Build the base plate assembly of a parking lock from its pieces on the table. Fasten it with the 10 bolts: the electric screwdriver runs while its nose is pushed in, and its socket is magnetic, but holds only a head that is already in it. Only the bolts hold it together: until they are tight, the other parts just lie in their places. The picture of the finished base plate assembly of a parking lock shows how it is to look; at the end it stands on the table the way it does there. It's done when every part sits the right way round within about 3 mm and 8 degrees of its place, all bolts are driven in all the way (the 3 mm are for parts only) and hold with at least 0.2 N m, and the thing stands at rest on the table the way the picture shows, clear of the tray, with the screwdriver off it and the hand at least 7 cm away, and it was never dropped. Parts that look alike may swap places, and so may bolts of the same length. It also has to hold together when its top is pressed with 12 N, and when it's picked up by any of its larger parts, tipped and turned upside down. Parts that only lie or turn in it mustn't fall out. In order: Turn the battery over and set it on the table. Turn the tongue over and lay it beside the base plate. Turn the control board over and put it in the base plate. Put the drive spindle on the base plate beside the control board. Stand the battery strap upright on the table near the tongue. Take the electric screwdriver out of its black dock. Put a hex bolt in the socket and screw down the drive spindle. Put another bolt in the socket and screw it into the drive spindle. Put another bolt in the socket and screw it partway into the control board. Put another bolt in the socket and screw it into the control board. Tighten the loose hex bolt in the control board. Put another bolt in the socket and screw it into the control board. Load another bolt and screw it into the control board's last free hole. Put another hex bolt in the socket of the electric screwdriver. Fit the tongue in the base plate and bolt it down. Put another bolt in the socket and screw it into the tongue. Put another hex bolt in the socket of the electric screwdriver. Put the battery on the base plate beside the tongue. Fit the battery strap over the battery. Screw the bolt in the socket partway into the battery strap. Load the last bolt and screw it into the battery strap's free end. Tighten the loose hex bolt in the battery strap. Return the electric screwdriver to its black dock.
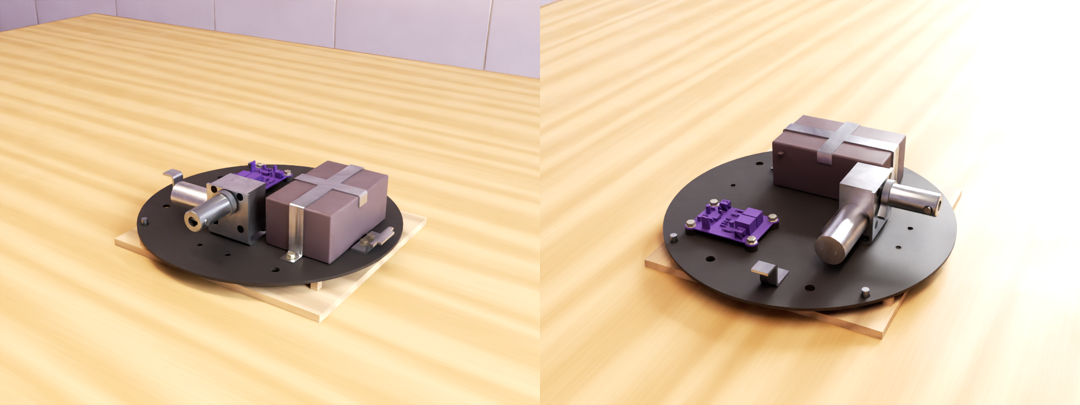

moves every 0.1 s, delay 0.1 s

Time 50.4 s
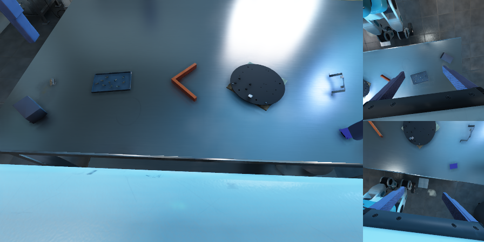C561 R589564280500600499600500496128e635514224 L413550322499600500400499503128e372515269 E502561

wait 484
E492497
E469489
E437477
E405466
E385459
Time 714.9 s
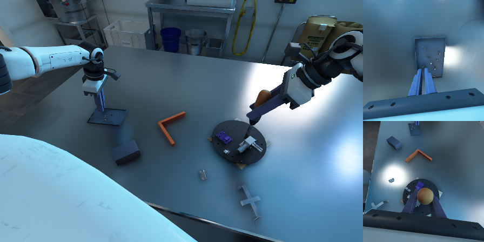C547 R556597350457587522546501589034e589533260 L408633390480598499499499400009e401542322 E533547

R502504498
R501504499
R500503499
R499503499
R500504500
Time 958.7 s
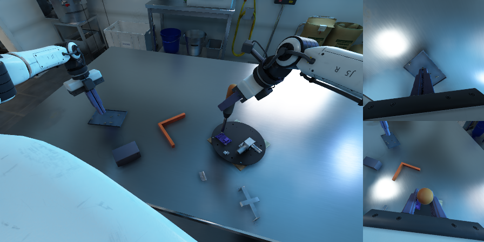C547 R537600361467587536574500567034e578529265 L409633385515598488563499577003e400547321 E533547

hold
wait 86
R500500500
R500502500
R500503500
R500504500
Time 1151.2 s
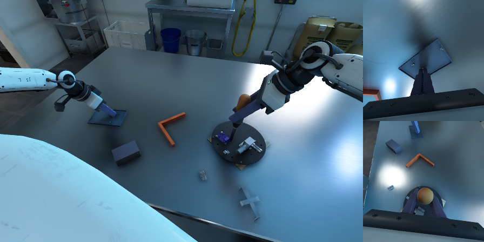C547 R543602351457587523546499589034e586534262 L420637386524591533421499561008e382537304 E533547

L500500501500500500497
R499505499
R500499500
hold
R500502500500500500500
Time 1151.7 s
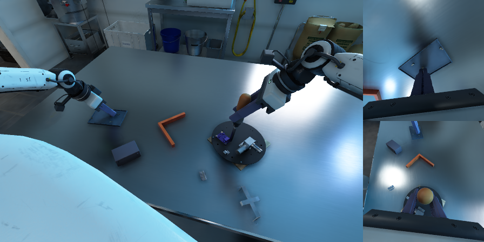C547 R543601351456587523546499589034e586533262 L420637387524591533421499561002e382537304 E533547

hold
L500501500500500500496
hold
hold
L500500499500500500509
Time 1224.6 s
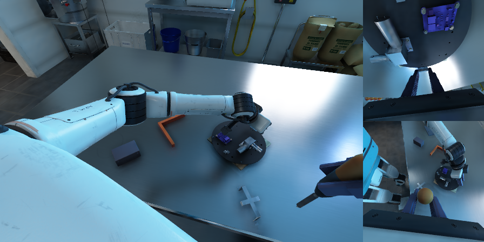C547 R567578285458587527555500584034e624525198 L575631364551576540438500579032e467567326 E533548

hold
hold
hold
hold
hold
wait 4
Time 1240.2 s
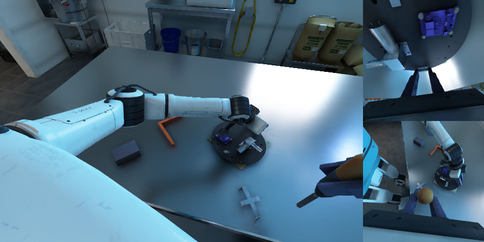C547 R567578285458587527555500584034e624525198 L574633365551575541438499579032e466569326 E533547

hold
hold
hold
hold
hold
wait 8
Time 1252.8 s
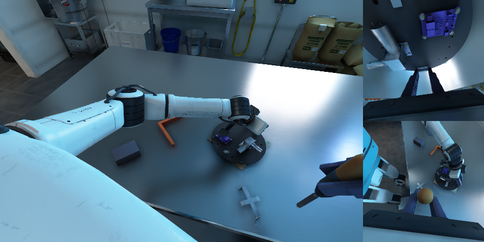C547 R567578285458587527555500584034e624525198 L574633365551575541438499579032e466569326 E533548

hold
hold
hold
hold
hold
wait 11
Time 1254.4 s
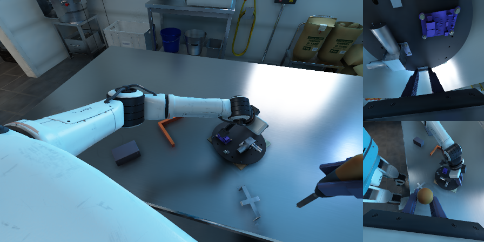C547 R567578285458587527555500584034e624525198 L574633365551575541438499579032e466569326 E533547

hold
hold
hold
hold
hold
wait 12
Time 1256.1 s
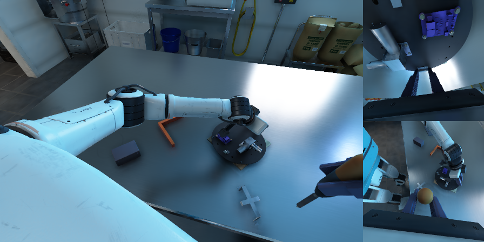C547 R567578285458587527555500584034e624525198 L574633365551575541438499579032e466569326 E533548

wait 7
L501499500
hold
L501500500
hold
hold
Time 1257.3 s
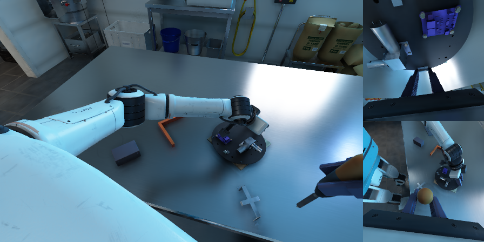C547 R567578285458587527555500584034e624525198 L574633365551575541438500579032e466569326 E533547

hold
L500500501
hold
L500500500
hold
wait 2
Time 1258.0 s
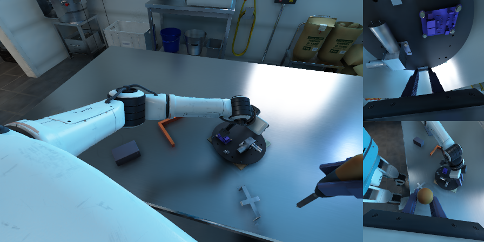C547 R567578285458587527555500584034e624525198 L574633365551575541438500579032e466569326 E533548

hold
hold
hold
hold
hold
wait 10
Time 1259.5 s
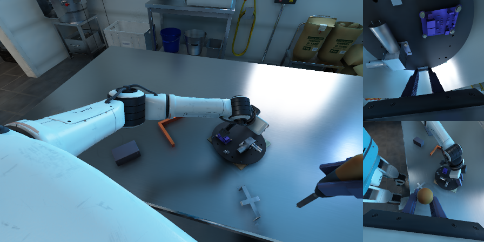C547 R567578285458587527555500584034e624525198 L574633365551575541438500579032e466569326 E533547

hold
hold
hold
hold
hold
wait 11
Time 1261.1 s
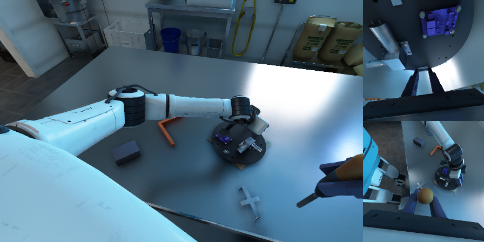C547 R567578285458587527555500584034e624525198 L574633365551575541438500579032e466569326 E533547

hold
hold
hold
hold
hold
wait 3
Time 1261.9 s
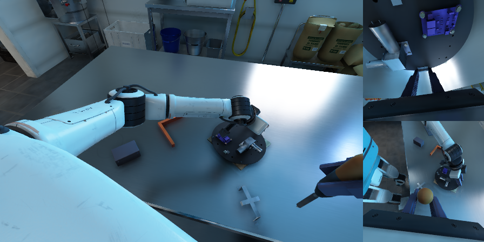C547 R567578285458587527555500584034e624525198 L574633365551575541438500579032e466569326 E533548

hold
hold
hold
hold
hold
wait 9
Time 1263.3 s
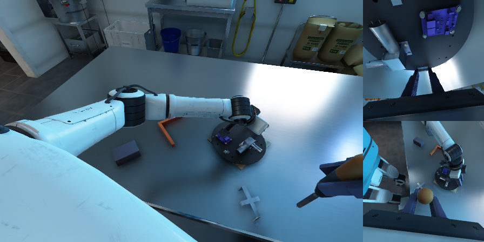C547 R567578285458587527555500584034e624525198 L574633365551575541438500579032e466569326 E533547

hold
hold
hold
hold
hold
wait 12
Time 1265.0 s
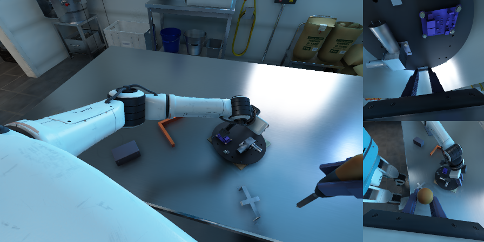C547 R567578285458587527555500584034e624525198 L574633365551575541438500579032e466569326 E533548

hold
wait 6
L500499500
hold
L499500501
hold
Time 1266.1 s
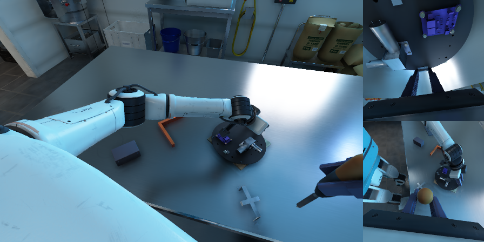C547 R567578285458587527555500584034e624525198 L574633365551576541438499579032e466569326 E533548

hold
hold
hold
hold
hold
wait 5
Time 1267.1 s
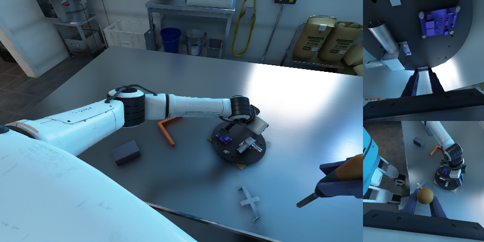C547 R567578285458587527555500584034e624525198 L574633365551575541438499579032e466569326 E533548

hold
hold
hold
hold
hold
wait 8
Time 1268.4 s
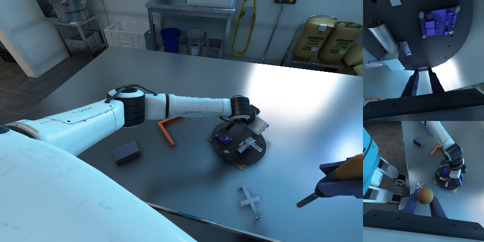C547 R567578285458587527555500584034e624525198 L574633365551575541438499579032e466569326 E533548

hold
hold
hold
hold
hold
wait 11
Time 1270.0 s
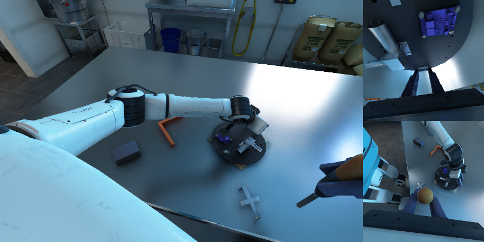C547 R567578285458587527555500584034e624525198 L574633365551575541438499579032e466569326 E533548

hold
hold
hold
hold
hold
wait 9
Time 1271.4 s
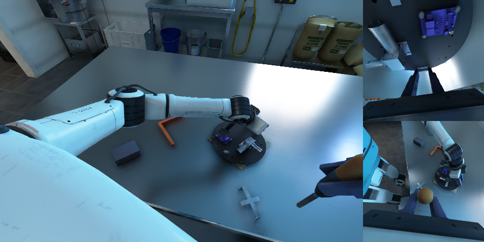C547 R567578285458587527555500584034e624525198 L574633365551575541438499579032e466569326 E533548

hold
hold
hold
hold
hold
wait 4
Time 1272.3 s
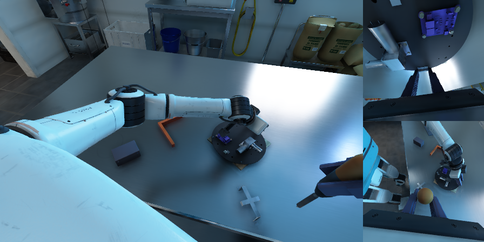C547 R567578285458587527555500584034e624525198 L574633365551575541438499579032e466569326 E533548

hold
hold
hold
hold
hold
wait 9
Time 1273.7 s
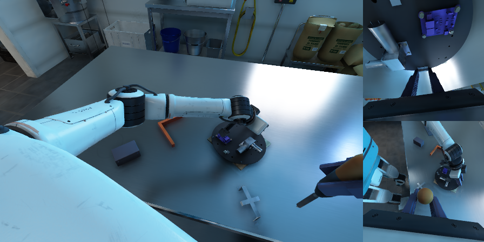C547 R567578285458587527555500584034e624525198 L574633365551575541438499579032e466569326 E533548

hold
hold
hold
hold
hold
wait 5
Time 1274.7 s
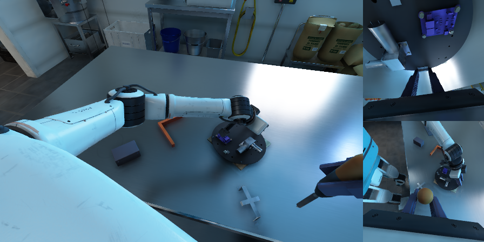C547 R567578285458587527555500584034e624525198 L574633365551575541438499579032e466569326 E533548

hold
hold
hold
hold
hold
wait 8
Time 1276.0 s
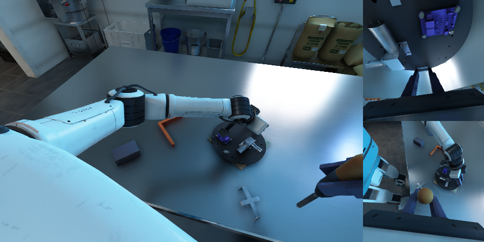C547 R567578285458587527555500584034e624525198 L574633365551575541438499579032e466569326 E533548

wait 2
R501499501
R502498506500501500500
R504497513500503500500
R508497524500506499500
R513497534500509499500
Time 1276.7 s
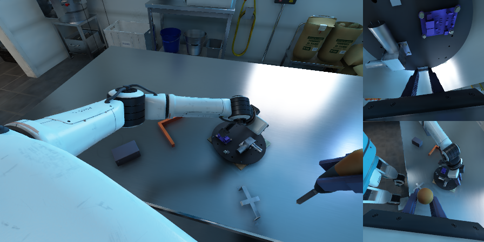C547 R568578288459587528556500583034e624524200 L574633365551575541438499579032e466569326 E533547

R516495541500511499500e495492528
R518494545500512499500
R518493546500513500500
R517493546500513500500
R517492547501513499500
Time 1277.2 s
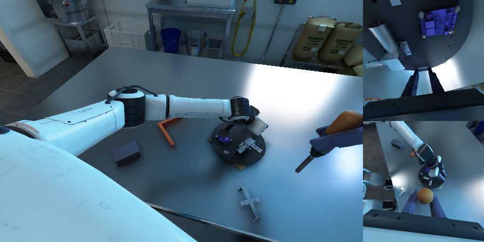C547 R577577311466588534572501569034e621522216 L574634365551575541438500579032e466569326 E533547

R517493546502513499500
R516495545502512500500
R513496544501511500500
R505496541501509500500
R497496538501506500500
